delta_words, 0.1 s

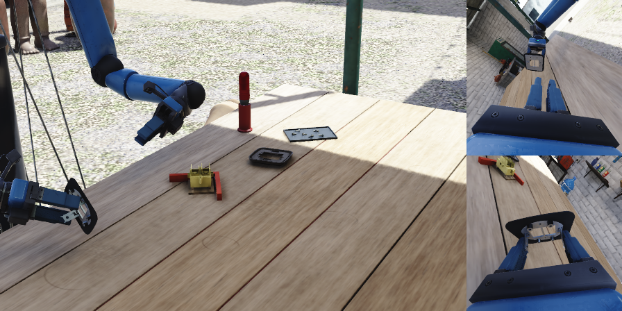R -352 629 1199, 91 36 21, 41 -73 -55, 70. L -235 585 1499, -50 20 -84, -39 81 43, 15. Base. Camera 740, -1 39 92, 100 2 0

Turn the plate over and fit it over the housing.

R right 7 up 6 away 28 tipaway 15 cw 2 tipright 1 close 10 L left 7 up 3 away 4 tipnear 2 ccw 8 tipleft 12 B500500500
